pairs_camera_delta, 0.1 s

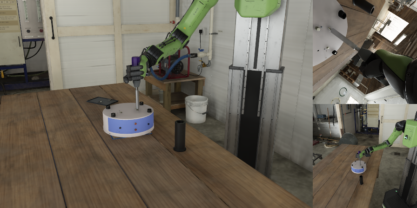R -139 -109 1192, -90 24 -35, 43 43 -80, 0, tips 35 66 101, 20 38 68, 6 38 67, -9 33 64. Base. Camera 508, -1 -95 -31

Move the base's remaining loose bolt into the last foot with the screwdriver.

position x=+1 y=+2 z=+2 rotation rx=+0.2 ry=+0.0 rz=-0.4 thumb thumb_x=-1 thumb_y=+2 thumb_z=-1 index index_x=+0 index_y=+6 index_z=-11 middle middle_x=-1 middle_y=+8 middle_z=-12 ring ring_x=-1 ring_y=+9 ring_z=-14 | base forward=+0 left=+0 turn_left=+0.0
